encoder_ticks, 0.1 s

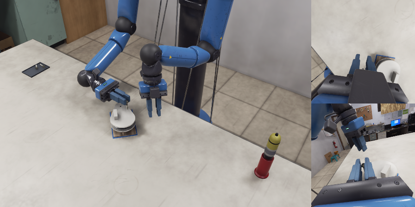R joints -4 9 65 89 -85 75, 467 38 97, 0 100 -4, 100 0 -2, 13. L joints -13 2 113 -14 -107 57, 462 180 102, 17 20 -96, 75 -66 0, 22. Torso joints 677. Base. Camera 1096 659 818, -61 -46 -65, -60 80 0
1998,2149,2789,3062,1080,2901,13,1899,2068,3329,1889,836,2692,22,677,0,0,2048

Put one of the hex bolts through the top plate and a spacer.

1998,2149,2786,3062,1079,2898,0,1899,2068,3329,1889,836,2692,22,677,0,0,2048
